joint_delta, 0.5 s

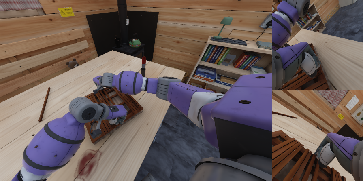R joints 85 31 -66 79 21 -46 51, 698 -121 51, 30 4 -95, 94 13 31, 0, tips 21 44 80, 17 47 124, 6 44 75, -10 40 66. L joints 71 13 -60 106 58 -78 -20, 384 -114 52, 0 1 -100, 2 100 1, 0, tips 21 -44 80, 17 -48 124, 6 -44 74, -10 -40 66. Torso joints 379. Base. Head -37 45. Camera 166 -49 500, 56 -42 -71, -60 -80 0

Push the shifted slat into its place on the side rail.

R498499499497498502501500t500500500i500500500m500500500 Lt500500500i500499500m500500500r500500500 B500500500
